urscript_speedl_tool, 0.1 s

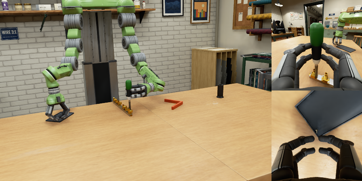R -446 461 1230, 7 99 -8, 76 0 66, 9, tips 18 -12 131, 18 12 131, -18 12 130, -18 -12 131. L -51 349 1324, -72 -3 -69, -69 2 72, 21, tips 19 18 145, 18 -19 145, -18 -19 145, -18 19 145. Base. Camera 1242, -1 25 97, 100 5 0

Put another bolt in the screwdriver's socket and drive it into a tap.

speedl(in_tool([0.000, 0.000, 0.000, 0.00, 0.00, 0.00]), a=5) # right
rq_move(237) # right
set_thumb([0.000, 0.000, 0.000]) # right
set_index([0.000, 0.000, 0.000]) # right
set_middle([0.000, 0.000, 0.000]) # right
set_ring([0.000, 0.000, 0.000]) # right
speedl(in_tool([-0.010, 0.004, -0.007, 0.00, 0.00, 0.00]), a=5) # left
rq_move(242) # left
set_thumb([0.000, 0.000, 0.000]) # left
set_index([0.000, 0.000, 0.000]) # left
set_middle([0.000, 0.000, 0.000]) # left
set_ring([0.000, 0.000, 0.000]) # left
set_base([0.000, 0.000, 0.00])
